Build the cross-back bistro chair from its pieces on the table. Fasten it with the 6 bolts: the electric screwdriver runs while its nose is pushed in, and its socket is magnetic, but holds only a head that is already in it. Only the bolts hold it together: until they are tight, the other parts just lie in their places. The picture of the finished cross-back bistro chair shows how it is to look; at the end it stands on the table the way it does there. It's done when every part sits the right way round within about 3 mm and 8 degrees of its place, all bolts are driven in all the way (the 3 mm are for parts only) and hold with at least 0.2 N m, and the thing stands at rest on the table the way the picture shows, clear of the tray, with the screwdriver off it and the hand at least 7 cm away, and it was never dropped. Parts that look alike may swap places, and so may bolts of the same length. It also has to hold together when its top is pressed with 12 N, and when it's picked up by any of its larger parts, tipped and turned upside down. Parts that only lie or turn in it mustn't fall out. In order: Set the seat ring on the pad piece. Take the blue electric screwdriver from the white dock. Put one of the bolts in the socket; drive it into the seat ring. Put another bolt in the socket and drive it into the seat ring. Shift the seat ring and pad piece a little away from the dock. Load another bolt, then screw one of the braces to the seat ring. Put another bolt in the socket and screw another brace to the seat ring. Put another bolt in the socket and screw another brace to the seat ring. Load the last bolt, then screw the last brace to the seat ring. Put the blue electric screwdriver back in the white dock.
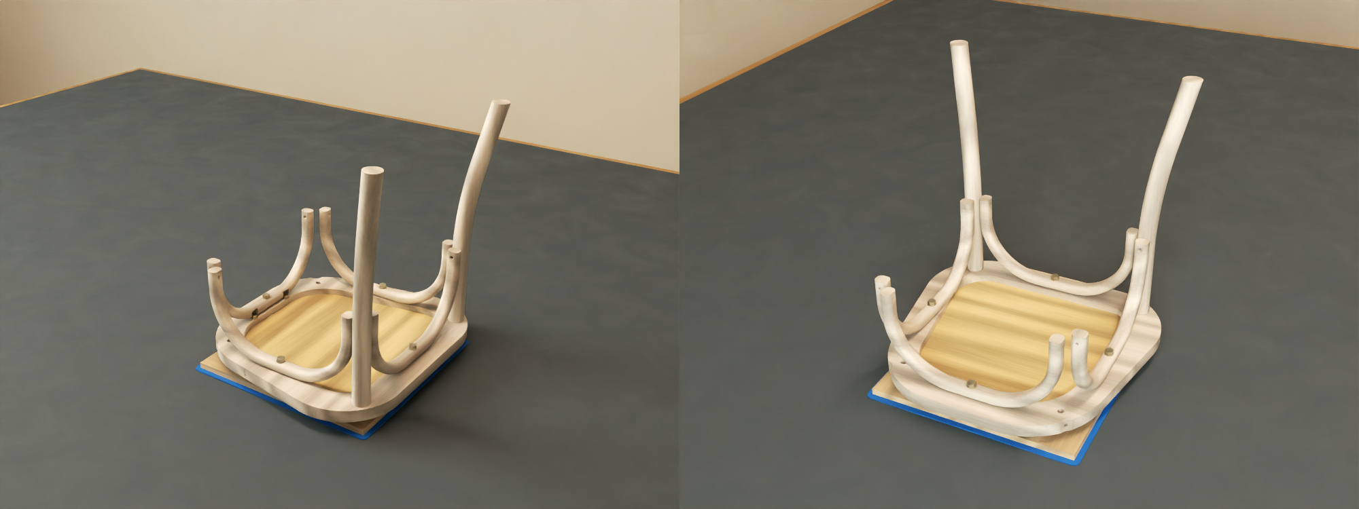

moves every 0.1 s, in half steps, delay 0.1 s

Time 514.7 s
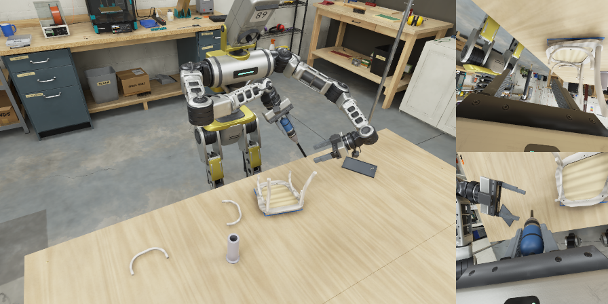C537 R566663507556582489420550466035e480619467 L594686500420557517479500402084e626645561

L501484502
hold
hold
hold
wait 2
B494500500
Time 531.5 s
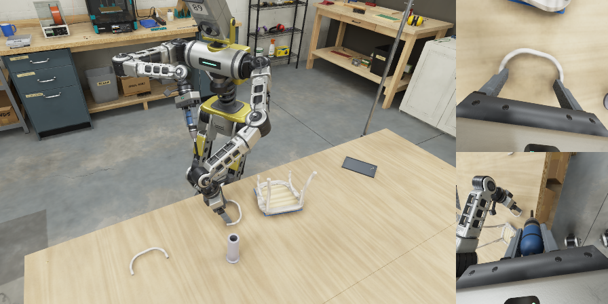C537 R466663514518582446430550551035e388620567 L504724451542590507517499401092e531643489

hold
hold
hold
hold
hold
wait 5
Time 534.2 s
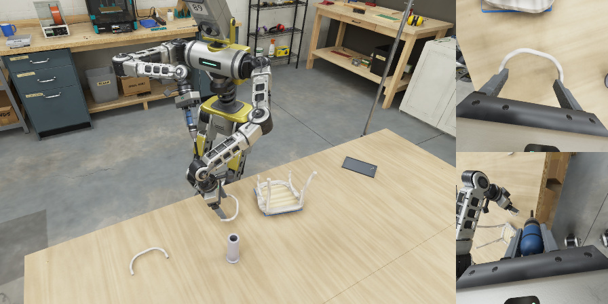C537 R466663513519582446430550551035e388620567 L500716452540591507494510401092e533640487

L485474512524558508500
L488476513524558508500
L487478511522560509500
L489480510522560509500
L487480511522558509500e507484495
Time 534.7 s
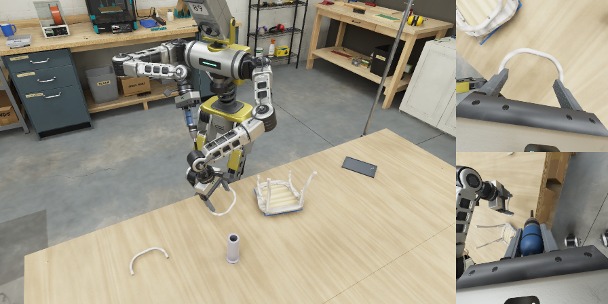C537 R466663513519582446430550551035e388620567 L496710455536593506442527424092e536635486

L486480509522558509500
L486480509520560508500
L489482510520560508500
L487484511520560508500
L487486511520560508500
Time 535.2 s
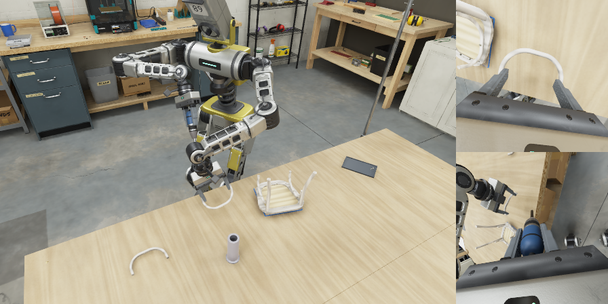C537 R466663513519582446430550551035e388620567 L493705458531595505409532473092e538632486

L489486510518562508500e506486498
L490486512518562508500
L488484513518560508500
L488484513515560507500
L489484510515562507500
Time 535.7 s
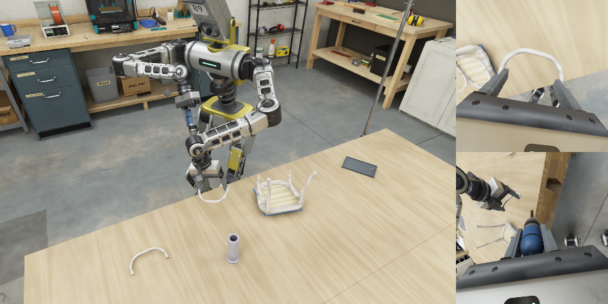C537 R466663513518582446430550551035e388620567 L489701461527596505408524532092e539630485

L491484510515562507500
L490484508515562507500
L490484508514562508500e504486499
L489486510514562508500
L491486510514562508500
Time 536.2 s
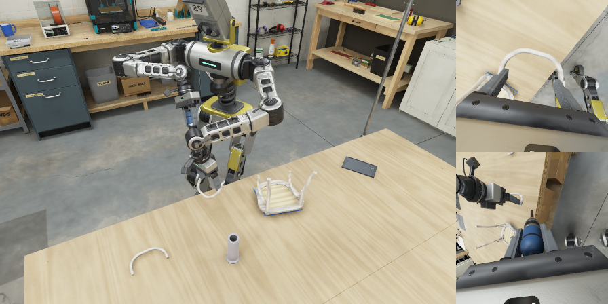C537 R466663513518582446430550551035e388620567 L487696464522597504441510580092e541627485

L491486510513562506500
L489484510511562507500
L488484513511562507500
L489486510511562507500
L489486510509562507500e502488499
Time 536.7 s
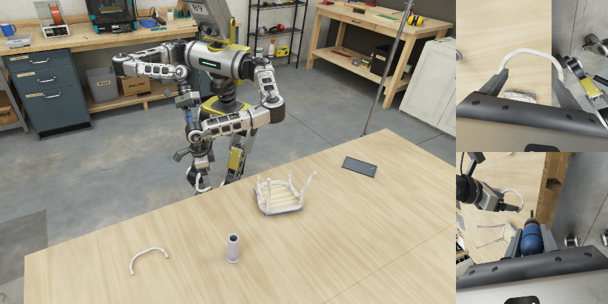C537 R466663513519582446430550551035e388620567 L484692467517598503495498600092e542626485

L489486510509562507500
L487484511509564507500
L487486511508564505500
L486482509507562506500
L486482509507564506500
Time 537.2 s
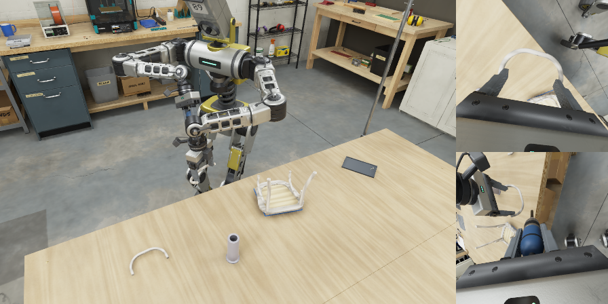C537 R466663513518582446430550551035e388620567 L481688469513599502552491585092e543624485

L489482510507564506500
L488482513507562506500e502488499
L488480513505562507500
L485480512503564508500
L488480513504564505500
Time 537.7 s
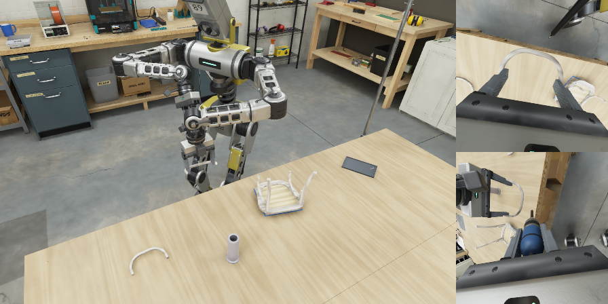C537 R466663513518582446430550551035e388620567 L477683472508600502591492541092e543622485

L487480516504564505500
L485480516502562506500
L487486511501544504500
L495494504501520502500
hold
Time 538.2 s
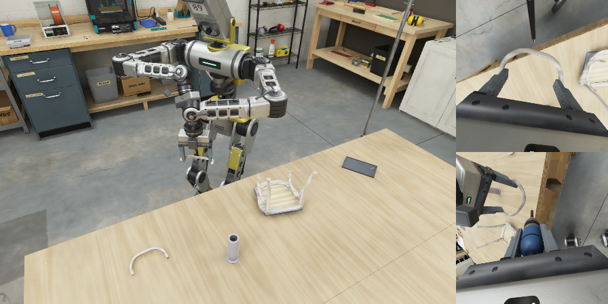C537 R466663513518582446430550551035e388620567 L473678476504600501599497488092e543621485

hold
hold
hold
L494492507501518502500e497490499
L486482514501544504500
L480470520500556504500
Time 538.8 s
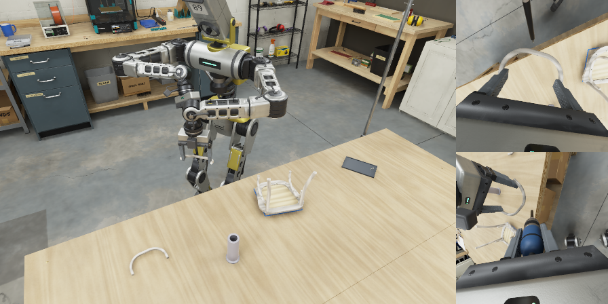C537 R466663513518582446430550551035e388620567 L473678476503600501598498481092e543620485

L477464525500552504500
L477466525499534503500
L480472520500514500500
L488482513
hold
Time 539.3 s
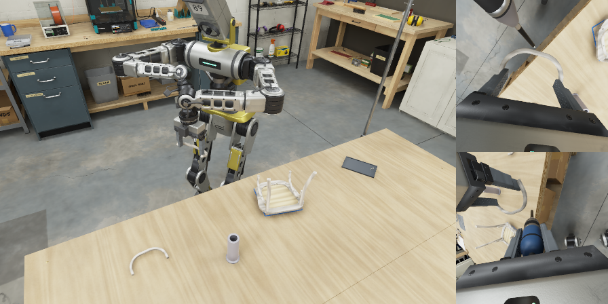C537 R466663513518582446430550551035e388620567 L467669482500600500585500447092e539617485

hold
L500500500
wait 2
R499498503 L498500501 B500500496
R493498505500502500500 L492500503500502500500 B500500488
R485498506500506500500 L479500506500506500500 B500500477
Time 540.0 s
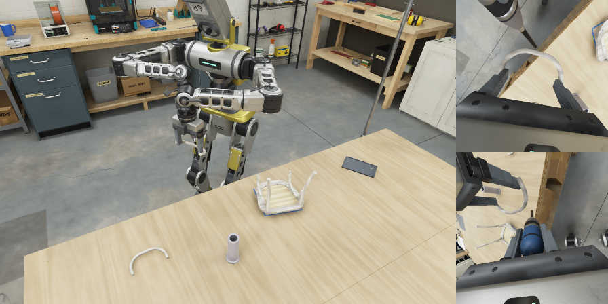C537 R466663514518582446430550552035e387620568 L466669483500600500585500447092e538616484

R477498508500508500500 L467500510500508500500 B500500466
R473498512499508498500 L462500514500508500500 B500500455
R472498517497508499500 L463500516500510500500 B500500446
R476498515498508501500 L466498517500510500500e469492507 B500500439
R480500514500508500500 L472498517498508501500 B500500432
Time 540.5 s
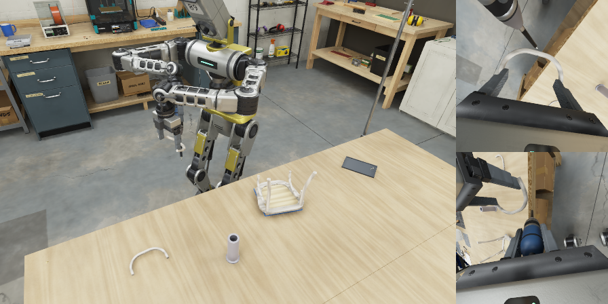C537 R449663522507582443443550565035e381621588 L443669491500600501572500430092e514617481

R483498513500508500500 L478498515498506501500 B500500427
R488498513500506500500 L481500513500506500500 B500500423
R491498510500504500500 L485500512 B500500421
R495498508 L491500510501502502500 B500500421
R498498505500502500500 B500500423
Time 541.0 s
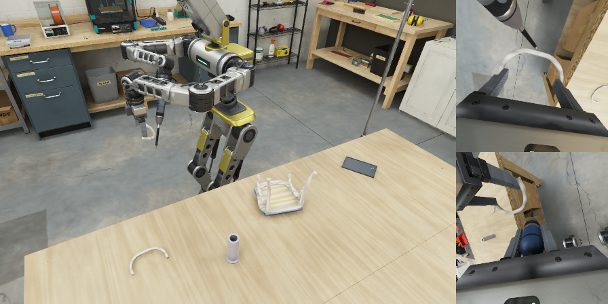C537 R426663542488582444467550580035e382621624 L410669515501600500545500410092e475616485

R502498499 L502500499 B500500426
R504498494500498500500 L504500494 B500500430
R505498492 L507500489500498500500 B500500435
R507498489498496501500 L509500484500496500500 B500500443
R507498485499494503500e499494485 L511500479500494500500 B500500452
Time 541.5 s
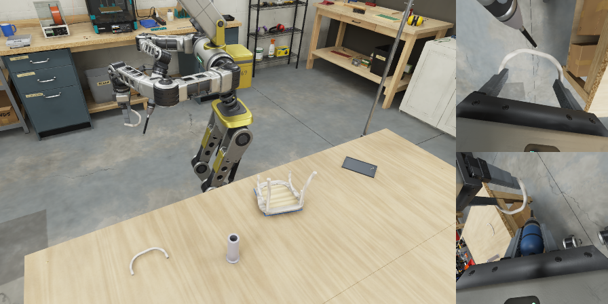C537 R413663563473582450490550586035e393621654 L391669541500600500519500402092e445616494

R509500478501492502500 L513500472500492500500 B500500462
R509498473500492500500 L516498469500492500500 B500500472
R509498473500492500500 L517498466500490500500 B500500483
R509498473500490500500 L517500464500490500500 B499500493
R511498472500490500500 L517500464500492500500 B490500499
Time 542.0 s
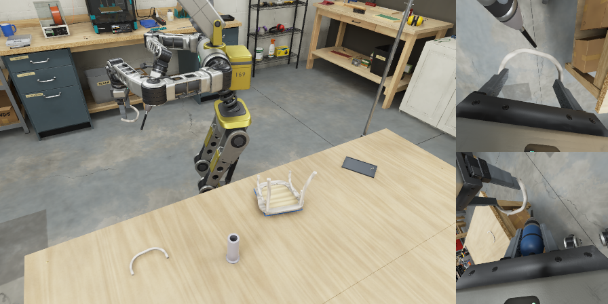C537 R411663568470582451495550587035e400621662 L387668548500600500513500401092e436616495

R509498478498492501500 L515500471500492500500 B476500501
R511496490 L513498484 B461500500
R509494497 L509496495e506492493 B450500500
B444500500
R502498499500500500500 B445500501
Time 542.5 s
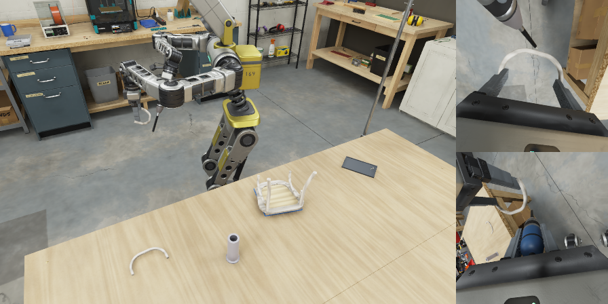C537 R427663566472582449491550586035e414621661 L405669545500600500518500402092e455616493

B451500500
B462500500
B477500500
B492500501
L497502497500498500500 B500500504
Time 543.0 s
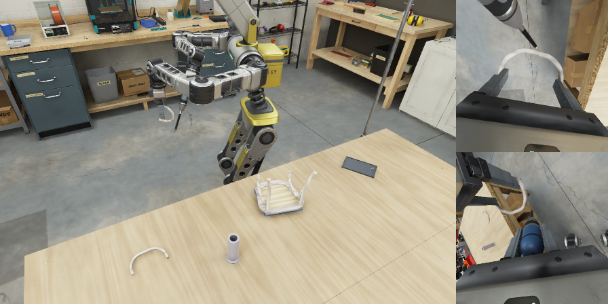C537 R451662571472582450490550586035e437621665 L429668549500600500518500402092e479616498

R498500494500498500500 L502502493 B502500510
R507498489500496500500 L510500486500496500500 B501500518
R511498483500494500500 L514498480500494500500 B500500525
R508498482500494500500 L513500478500494500500 B499500531
R509498484500494500500 L513500478500494500500 B499500536
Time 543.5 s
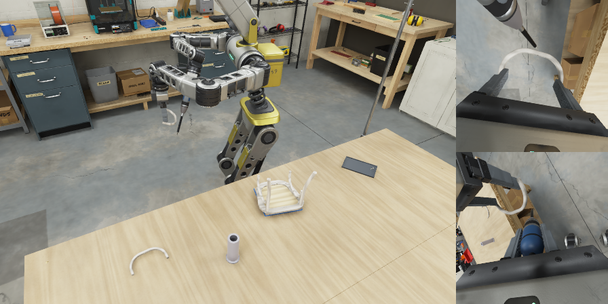C537 R453663564477582448484550585035e434621658 L433669541500600500526500403092e486616493

R510498486498494501500 L514500480500494500500 B499500542
R510498486498494501500 L515500482500494500500 B500500548
R510498486500494500500 L515500484502496499500 B500500554
R512498485500494500500 L515500484502496499500 B500500559
R510498488 L515500484500494500500 B500500564
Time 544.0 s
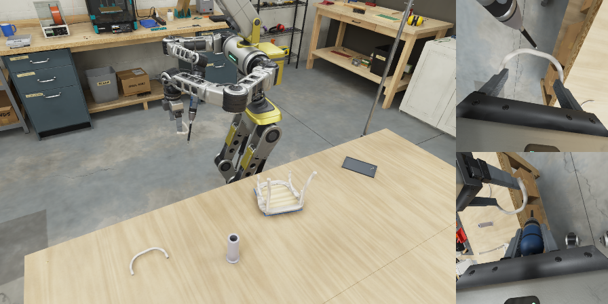C537 R464663548489582444466550580035e428621637 L449669521500600500546500411092e511616483

R511498490500496500500 L515498488 B500500568
R510498492500496500500 L513500489500496500500 B500500572
R510498492498496501500 L512500491500496500500 B500500575
R509498495498496501500 L512500493500496500500 B500500578
R508498497 L513498495 B500500580
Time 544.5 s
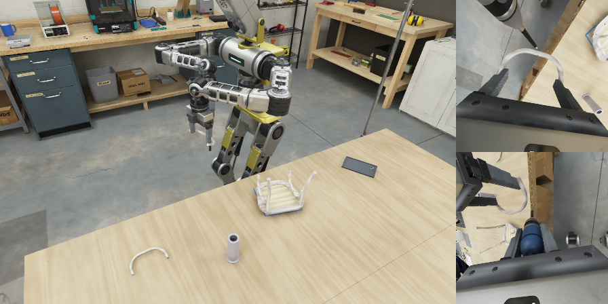C537 R485663530506582443443550566035e425621605 L479669499499600500571501429092e549617481

R508498497500498500500 L511500496499498498500 B500500583
R508498497500498500500 L508500497499498498500 B500500584
R506498498500498500500 L508500497500498500500 B500500585
B500500585
B500500585
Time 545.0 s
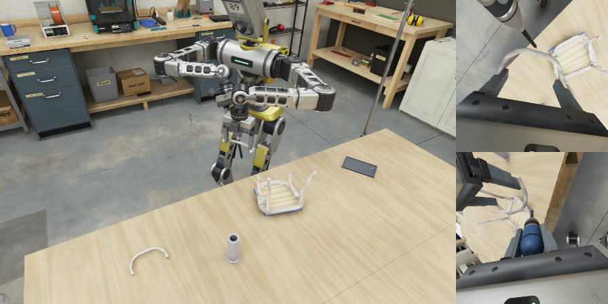C537 R513663518524582448425549544035e432621571 L517669487500600500590500456092e589617492

B500500584
B500500583
R498498501 L498500501 B500500581
R496498501 L496500500 B500500579
R494498500 L491500499 B500500576
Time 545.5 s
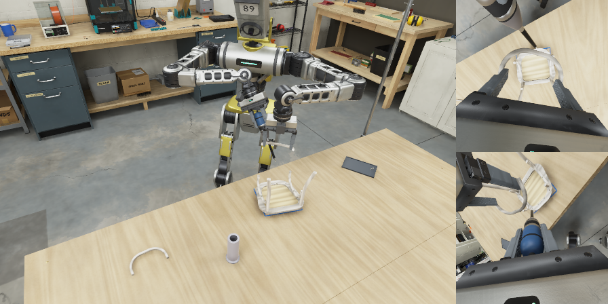C537 R542663516539582458415549518035e448621541 L555669488499600500599501486092e622617515

R492498501499502498500e494492502 L491498499500502500500 B500500573
R491498499499504498500 L490498497500504500500e492494495 B500500569
R490498497500504500500 L488498496 B500500565
R488496496500504500500 L485500495500504500500 B500500561
R486498497500504500500 L483502495 B500500556
